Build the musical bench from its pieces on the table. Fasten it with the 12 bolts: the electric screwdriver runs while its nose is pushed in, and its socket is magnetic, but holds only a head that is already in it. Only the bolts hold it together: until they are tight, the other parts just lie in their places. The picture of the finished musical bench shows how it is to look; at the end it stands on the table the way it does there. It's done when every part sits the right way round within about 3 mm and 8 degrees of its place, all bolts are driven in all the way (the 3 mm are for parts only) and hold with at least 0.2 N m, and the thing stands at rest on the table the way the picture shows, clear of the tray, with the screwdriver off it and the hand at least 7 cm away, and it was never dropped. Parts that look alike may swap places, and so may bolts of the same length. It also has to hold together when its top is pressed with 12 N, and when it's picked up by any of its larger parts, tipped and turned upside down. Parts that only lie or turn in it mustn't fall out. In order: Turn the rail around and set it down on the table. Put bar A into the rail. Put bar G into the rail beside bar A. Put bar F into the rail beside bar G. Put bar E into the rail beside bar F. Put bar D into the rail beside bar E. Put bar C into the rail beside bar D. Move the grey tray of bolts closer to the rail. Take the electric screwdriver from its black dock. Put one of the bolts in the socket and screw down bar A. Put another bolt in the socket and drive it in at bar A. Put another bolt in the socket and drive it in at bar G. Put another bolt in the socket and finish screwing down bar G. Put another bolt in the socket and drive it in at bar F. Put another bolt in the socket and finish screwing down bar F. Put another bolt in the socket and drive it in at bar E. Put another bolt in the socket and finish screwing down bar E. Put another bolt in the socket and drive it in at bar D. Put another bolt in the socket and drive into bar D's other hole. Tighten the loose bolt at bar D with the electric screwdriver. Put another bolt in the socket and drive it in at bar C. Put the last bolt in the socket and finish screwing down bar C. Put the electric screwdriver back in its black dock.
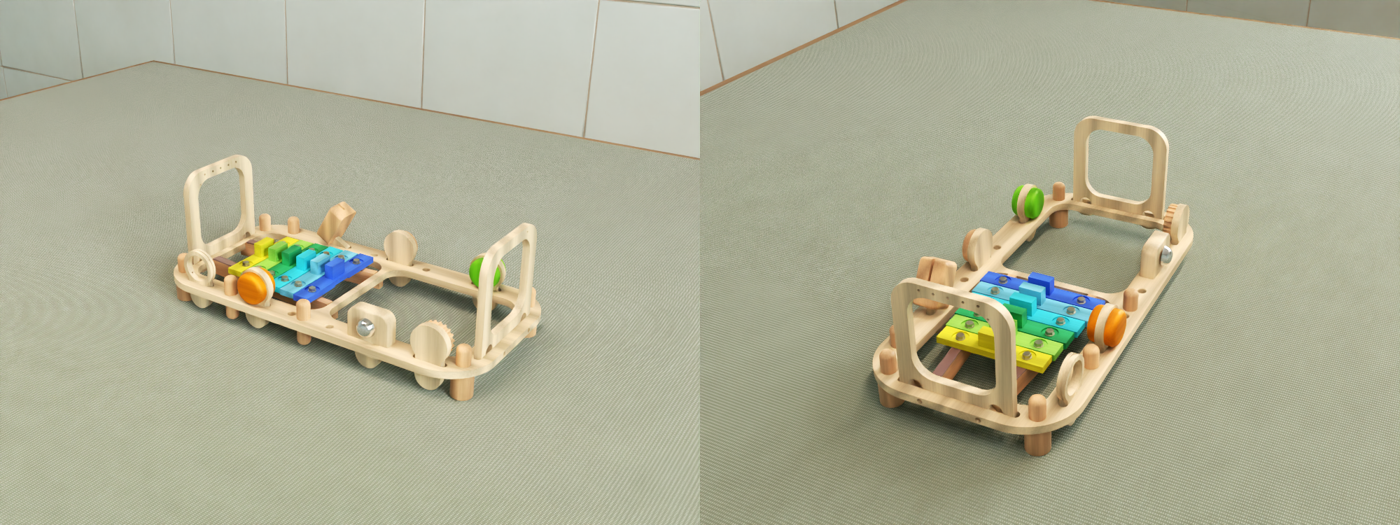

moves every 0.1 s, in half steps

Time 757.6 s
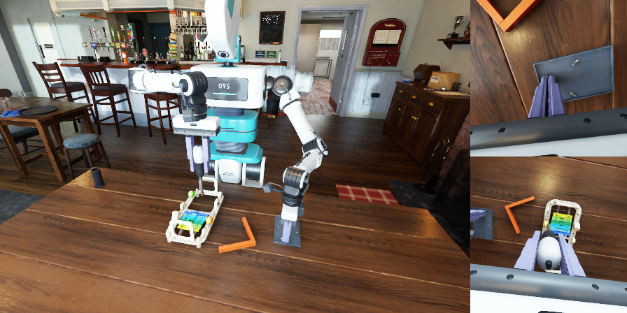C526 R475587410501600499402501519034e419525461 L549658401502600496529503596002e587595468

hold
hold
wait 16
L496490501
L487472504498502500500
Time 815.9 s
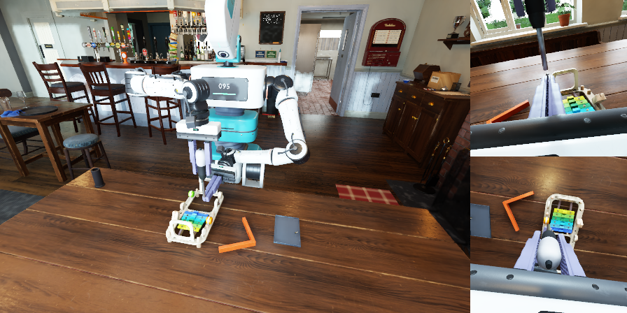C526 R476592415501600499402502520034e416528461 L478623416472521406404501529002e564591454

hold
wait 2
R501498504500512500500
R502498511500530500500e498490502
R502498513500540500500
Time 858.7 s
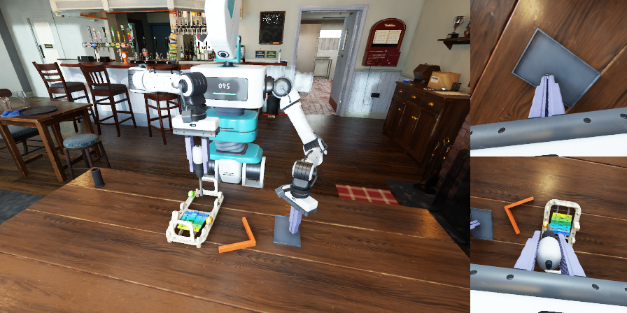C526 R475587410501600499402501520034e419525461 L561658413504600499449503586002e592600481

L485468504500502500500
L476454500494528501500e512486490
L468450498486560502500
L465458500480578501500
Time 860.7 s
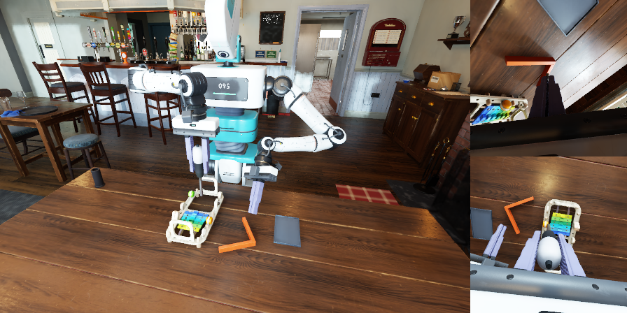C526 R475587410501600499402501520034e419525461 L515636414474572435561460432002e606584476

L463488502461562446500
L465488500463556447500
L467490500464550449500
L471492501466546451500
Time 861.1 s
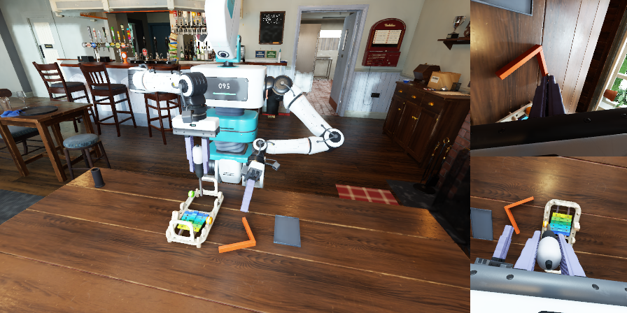C526 R475587410501600499402501520034e419525461 L508635415472562427507425434002e602585471

L471492501466542451500
L471490501467536454500
L473490503469532456500
L475492504471530456500
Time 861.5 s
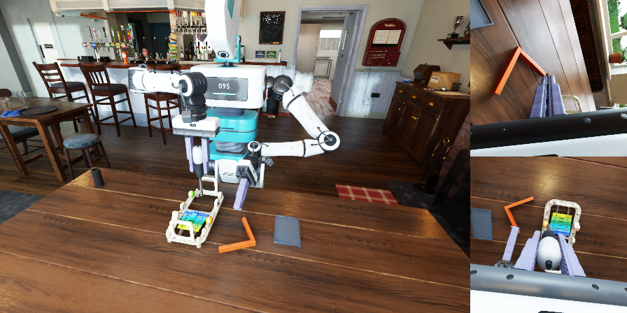C526 R475587410501600499402501520034e419525461 L503633415471553420463417459002e597586467

L475492502473526459500e476500477
L478492500476522461500
L478492500476520463500
L477494502478520466500
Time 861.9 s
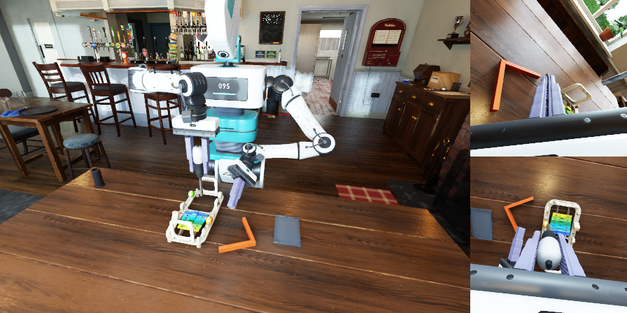C526 R475587410501600499402501520034e419525461 L500632414472546416437425481002e592587463

L479494502478518466500
L481492503478516466500
L481494503479514468500
L479494502481512470500
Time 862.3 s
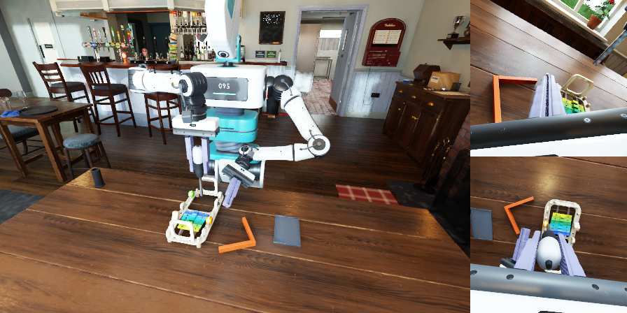C526 R475587410501600499402501520034e419525461 L496630414472538412418443502002e586588460

L480492501483512471500e473498483
L481494503483510471500
L481494503482510473500
R500500502 L479494502482510473500
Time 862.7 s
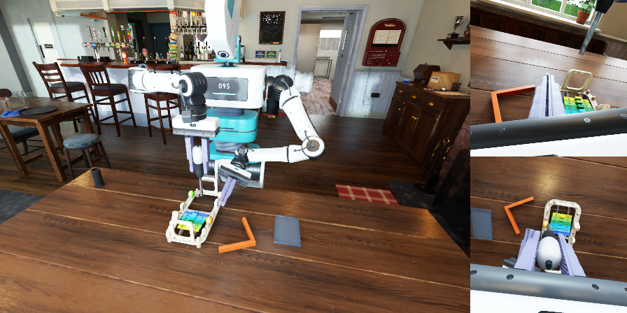C526 R475587410501600499402501520034e419525461 L491628414472531409407467518002e580588457

R502500502 L477494502482508473500
R501502504 L475494504484508475500
R503504507 L477494504484508475500
R501506506 L475492504484506475500e466498486
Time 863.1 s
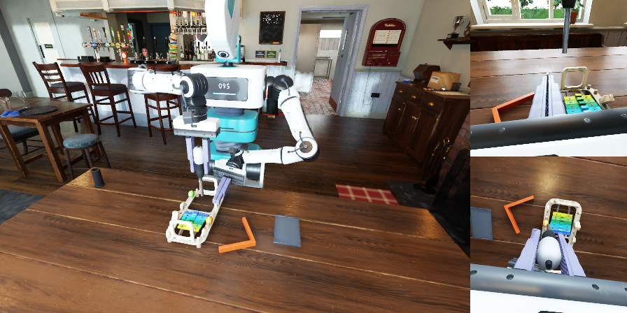C526 R475588411501600499402501520034e418525461 L486626415472524407404489526002e574588455

R501504506 L471492503484506477500
R502506511 L465492504491504484500
R504512515 L461492505497502493500
R503514517 L471492505
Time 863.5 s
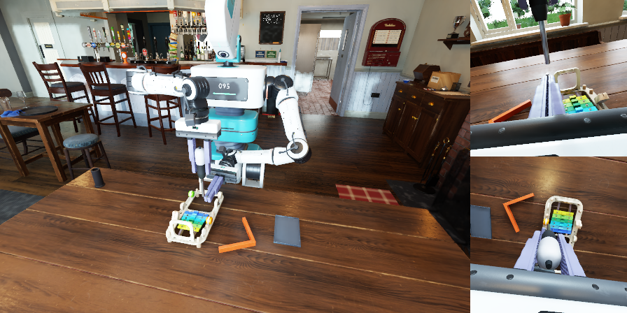C526 R476590413501600498402501520034e417526461 L478623415472521406404501529002e565589453

R502512514
R502508511 L498500502
hold
L500500500
hold
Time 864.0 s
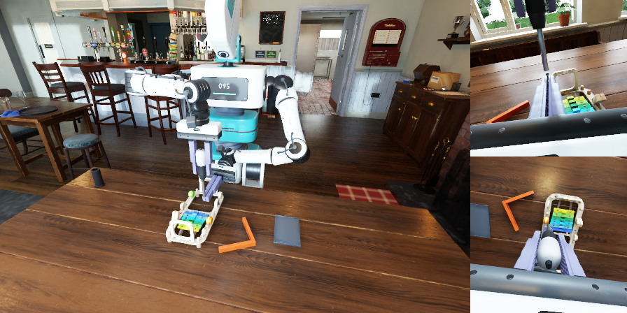C526 R476592415501600499402501520034e416527462 L478623416472521406404500529002e564589453

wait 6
R500498502500502500500
R501498506500516500500
R502496511500530500500
R502496513500534500500
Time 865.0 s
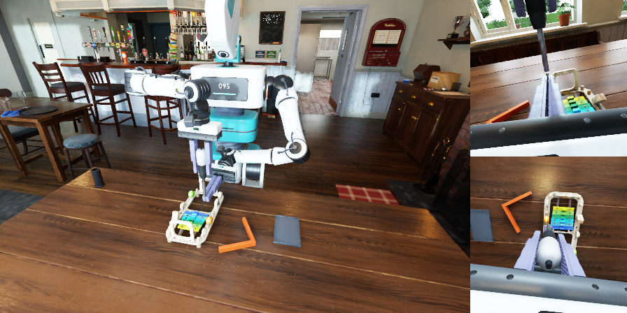C526 R476592416501600498405501531034e415527462 L478623416472521406404500529002e564589453

R502498513500530500500
R501500506500518500500
R500502502
hold
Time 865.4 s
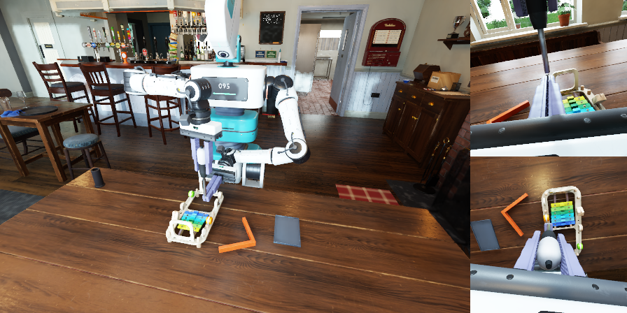C526 R476592418500600498411501545034e414527462 L478623416472521406404500529002e564589453

R500502500e500494502
R500502500
R500502500
hold
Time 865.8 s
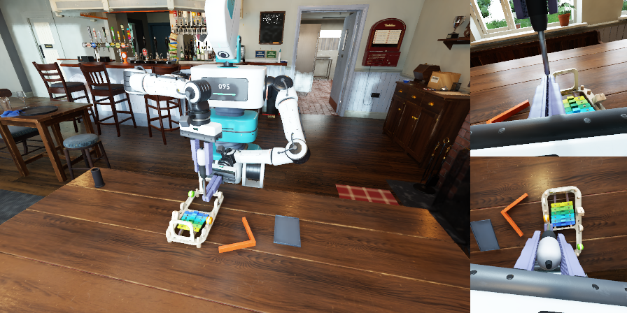C526 R476593418501600498411501545034e414526462 L478623416472521406404500529002e564590453

R498502500
hold
hold
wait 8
R500498500 L500500500500500500523
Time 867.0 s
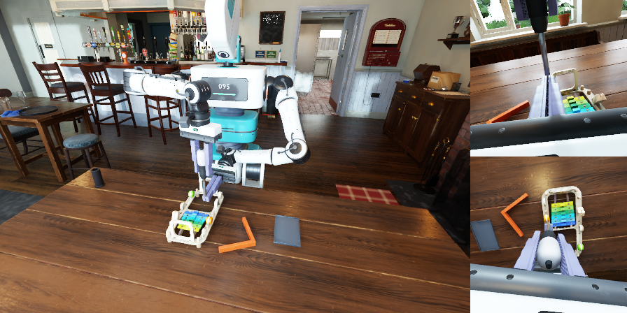C526 R476593418501600498411502545034e414527462 L478623416472521406404500529002e564590453

R500496500
hold
hold
hold
hold
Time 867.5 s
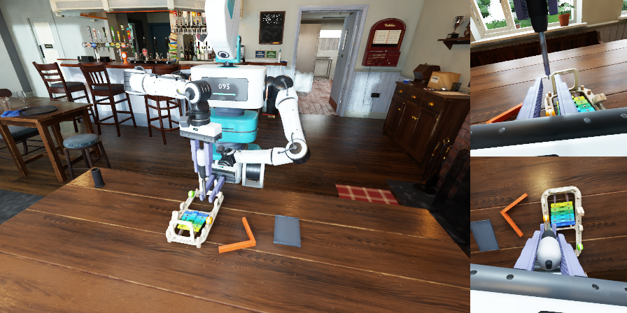C526 R476593418500600498411501545034e414526462 L478623416472521406404500529025e564590453

hold
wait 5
L502500502
R496494499 L503498517
R489492496500498500500 L504498535504498499500
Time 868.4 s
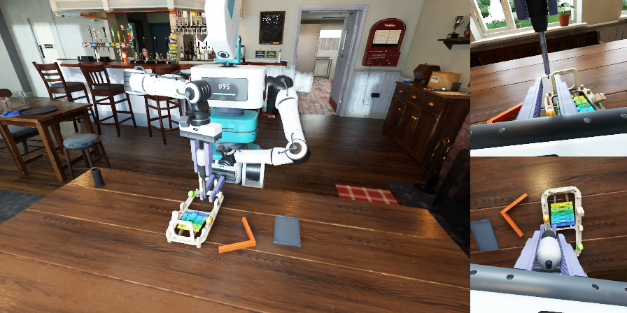C526 R476593418500600498411501545034e414526462 L478623417471521407404500529025e564590453

R474504508500490500500 L491510537526494492500
R457518523500484500500 L472526532549492486500e459504501
R441530536500478500500 L460534532560490484500
R434536543500474500500 L458534533562490482500
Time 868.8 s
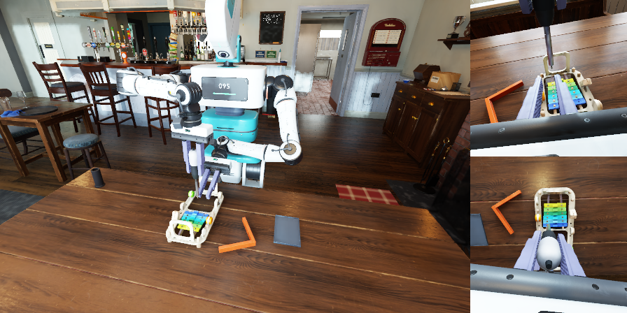C526 R467596422501600498406501534034e404528466 L473628425480551417403501524025e556592454

R440542540502476500500 L464540534557492486500
R452546528502480500500 L472546530546494490500
R473554516502488500500e476520512 L484554520528496493500
R488556510 L492562509
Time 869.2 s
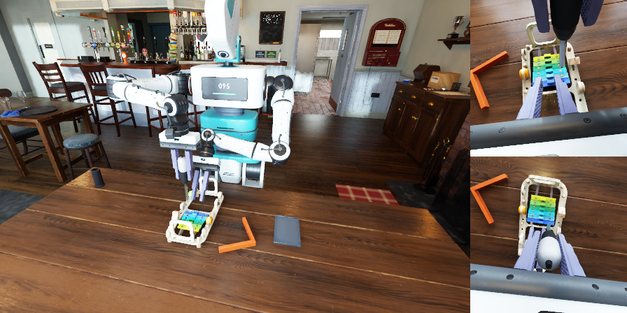C526 R457607429501600499402501520034e394533471 L467639432490578438402503519025e546594457

R497552506 L498558502
R500548502 L498546500
R498534500 L498530500
R500518498 L500516498
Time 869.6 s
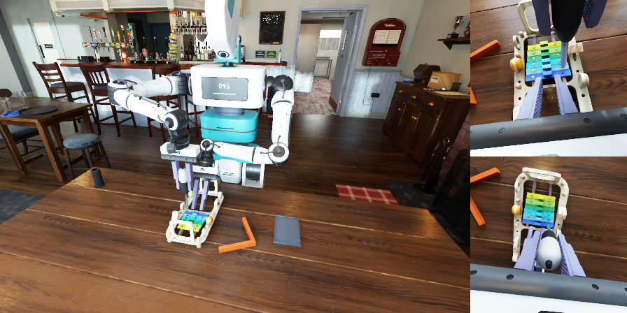C526 R456618429501600499402501520034e393539471 L467649432490578438402503519025e547596460

R500510500 L502510500
R500508502 L502506500
R500504502 L500504498
R500500500 L500506498
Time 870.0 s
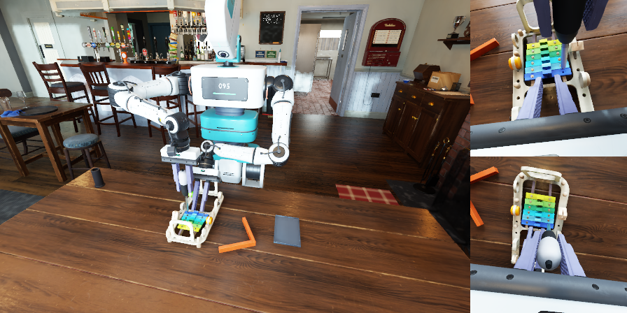C526 R456620430501600499402501520034e394540471 L467651432490578438402502519025e547597460

L500506498
hold
hold
hold
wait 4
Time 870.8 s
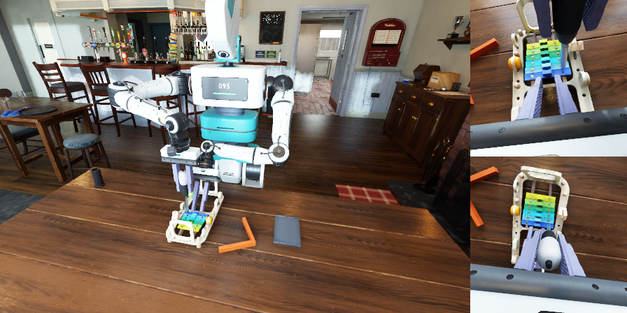C526 R456620430501600499402501520034e394540471 L467651432490578438402502519025e547597460

hold
hold
hold
hold
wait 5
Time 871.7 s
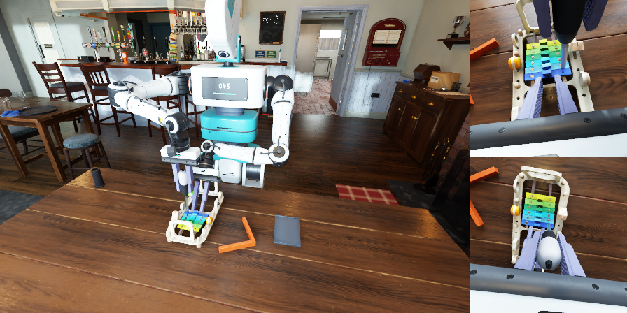C526 R456620430501600499402501520034e394540471 L467651432490578438402502519025e547597460

hold
hold
hold
hold
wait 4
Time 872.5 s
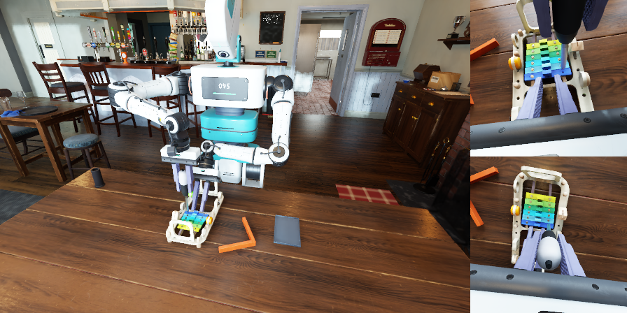C526 R456620430501600499402501520034e394540471 L467651432490578438402502519025e547597460

R500500500
R501502504
R503504507
R501502504
